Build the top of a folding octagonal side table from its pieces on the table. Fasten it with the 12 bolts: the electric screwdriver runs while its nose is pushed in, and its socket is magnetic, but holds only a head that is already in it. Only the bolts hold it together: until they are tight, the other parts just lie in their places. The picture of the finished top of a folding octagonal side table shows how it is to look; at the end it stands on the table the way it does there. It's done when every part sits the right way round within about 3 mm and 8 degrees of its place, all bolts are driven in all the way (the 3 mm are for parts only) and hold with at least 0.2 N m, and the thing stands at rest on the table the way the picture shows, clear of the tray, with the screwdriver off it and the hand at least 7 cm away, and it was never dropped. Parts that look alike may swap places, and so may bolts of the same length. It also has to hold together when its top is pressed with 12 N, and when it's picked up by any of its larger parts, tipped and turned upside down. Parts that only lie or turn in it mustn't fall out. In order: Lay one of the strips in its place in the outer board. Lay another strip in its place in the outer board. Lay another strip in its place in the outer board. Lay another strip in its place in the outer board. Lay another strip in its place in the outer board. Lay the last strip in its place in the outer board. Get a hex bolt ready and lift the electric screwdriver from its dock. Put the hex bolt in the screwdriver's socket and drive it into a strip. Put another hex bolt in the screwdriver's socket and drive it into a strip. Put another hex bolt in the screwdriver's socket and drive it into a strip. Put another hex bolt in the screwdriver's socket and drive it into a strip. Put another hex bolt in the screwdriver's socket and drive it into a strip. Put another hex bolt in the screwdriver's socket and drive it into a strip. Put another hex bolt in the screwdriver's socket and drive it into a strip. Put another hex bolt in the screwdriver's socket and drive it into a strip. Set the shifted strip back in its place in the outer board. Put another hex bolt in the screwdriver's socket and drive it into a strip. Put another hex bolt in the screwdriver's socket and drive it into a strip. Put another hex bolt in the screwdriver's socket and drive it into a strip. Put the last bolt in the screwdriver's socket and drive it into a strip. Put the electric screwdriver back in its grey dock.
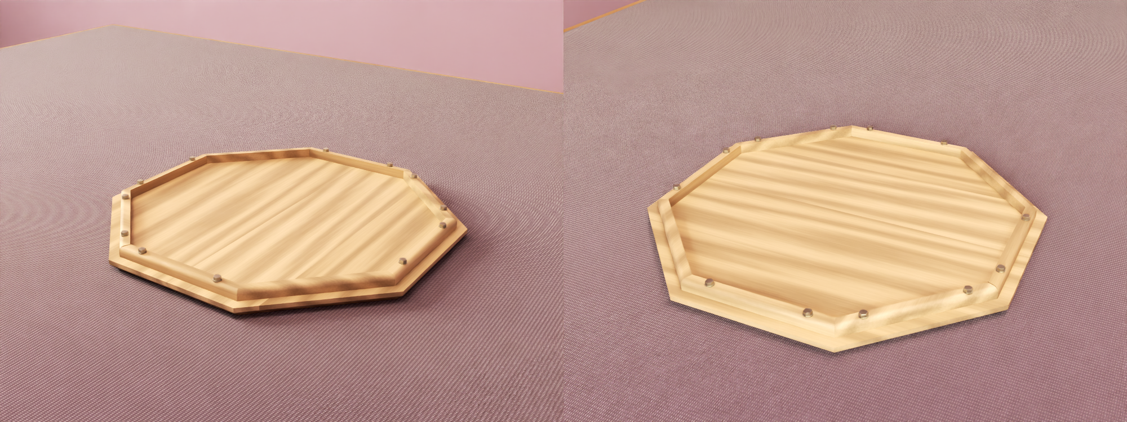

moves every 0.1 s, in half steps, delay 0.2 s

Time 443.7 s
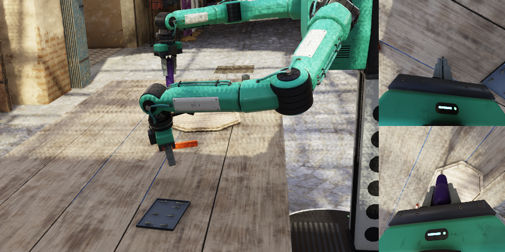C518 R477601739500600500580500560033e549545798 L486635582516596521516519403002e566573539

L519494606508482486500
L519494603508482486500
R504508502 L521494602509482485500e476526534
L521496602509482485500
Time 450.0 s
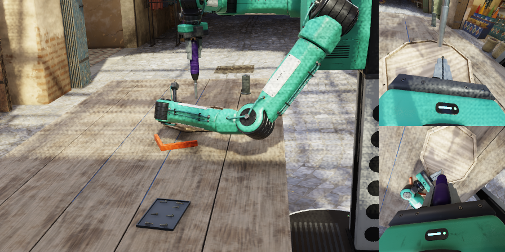C518 R505579706500600500580500559033e543535790 L507630704557521579581500442002e551613606

L502494499507500496500
hold
hold
hold
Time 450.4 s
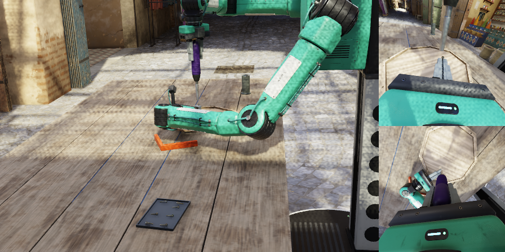C518 R505580705500600500580500559033e543535790 L507628704558512581581500442002e553614608

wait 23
R505500497
R507506493
R506508491
R506508494
R504506495
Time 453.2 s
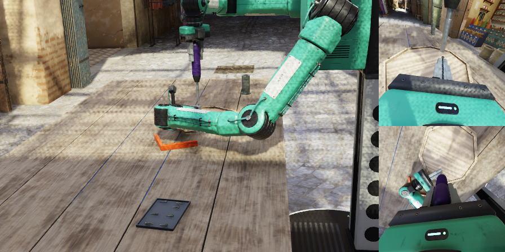C518 R506581705500600500580500559033e543536789 L507628704558512581581500442002e553614608

R503506498
R503506501
R503506501
R503508501
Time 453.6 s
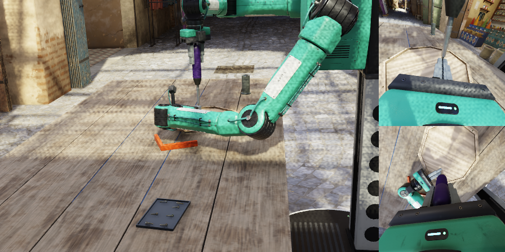C518 R506584704500600500580500559033e543537789 L507628704558512581581500442002e553614609

R503512501 L503494501
R503510501
hold
R503500501
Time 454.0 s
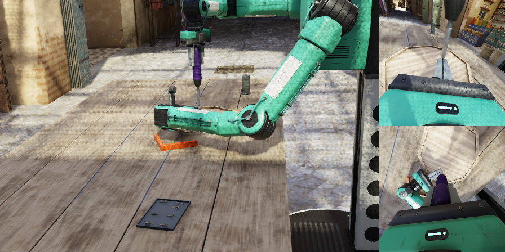C518 R506585704501600500580500560033e543538789 L507629704558513581581500442001e553614608

R503496501
hold
hold
hold
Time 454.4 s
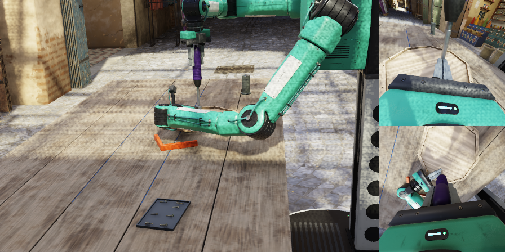C518 R506585704500600500580500560033e543538789 L507628704558512581581500442002e553614608

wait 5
R502498499
hold
hold
hold
hold
